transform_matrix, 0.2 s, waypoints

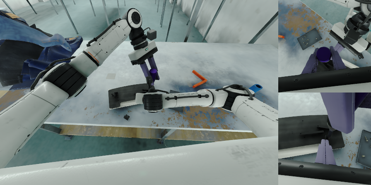R 452 -93 46, 59 -8 -80, -17 -99 -2, 0. L 460 -117 186, -37 -37 -85, -67 74 -2, 37. Base. Head -6 54. Camera 144 -8 529, 58 -6 -81, -10 -99 0
right matrix: 0.789 -0.171 0.590 0.452 -0.150 -0.985 -0.084 -0.093 0.596 -0.022 -0.803 0.046; gripper: 0.000
left matrix: -0.641 -0.672 -0.371 0.460 -0.564 0.740 -0.365 -0.117 0.520 -0.025 -0.854 0.186; gripper: 0.037
base: 0.000 0.000 0.000
head: -0.105 0.942

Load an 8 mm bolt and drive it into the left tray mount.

right matrix: 0.802 -0.198 0.563 0.449 -0.164 -0.980 -0.111 -0.096 0.574 -0.003 -0.819 0.034
left matrix: -0.652 -0.659 -0.376 0.462 -0.567 0.752 -0.335 -0.115 0.504 -0.005 -0.864 0.190; gripper: 0.027
